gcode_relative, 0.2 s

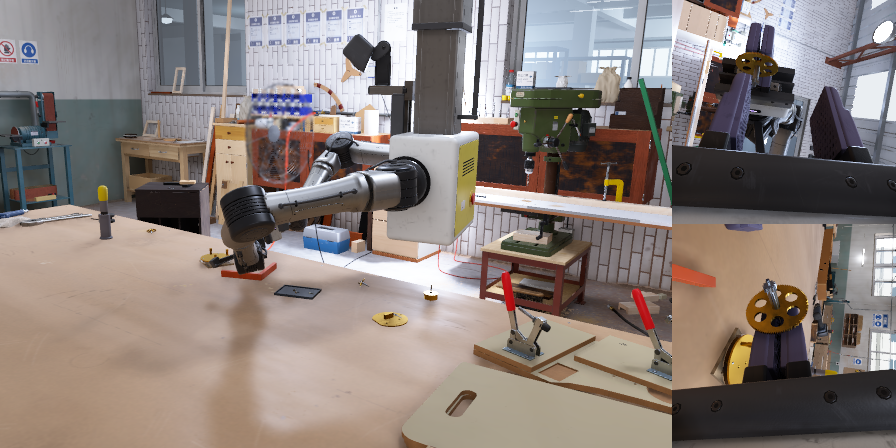R 560 83 127, 64 72 -26, 13 23 96, 2. L 514 150 142, 55 -82 13, 13 24 96, 50. Base. Camera -385 1582 557, 39 -90 -22, -92 -40 1

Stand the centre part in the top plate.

T1 G91 G1 X-0.3 Y1.0 Z-1.1 A0.0 B0.0 C0.0 S3.3
T2 G91 G1 X-0.4 Y0.9 Z-2.0
